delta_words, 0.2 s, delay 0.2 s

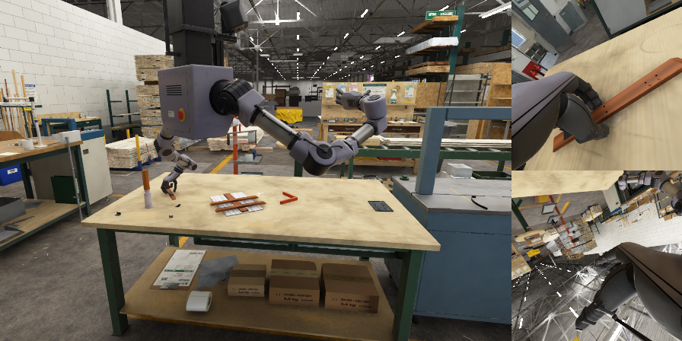R 427 3 1267, 38 -40 84, -82 27 50, 96, tips 15 -12 123, 26 105 124, 5 106 125, -16 106 122, -40 102 103. L -566 607 1764, 0 100 -1, 89 0 46, 38, tips 15 -20 125, 23 -73 125, 5 -74 125, -11 -40 66, -27 -38 60. Base. Camera 1384, 0 26 97, 100 0 0

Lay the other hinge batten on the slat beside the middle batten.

R right 0t500500500i500500500m500500500r500500500l500500500 L down 1 near 1 close 10t500494500i500504500m500504500r500500500l500500500 B500500500
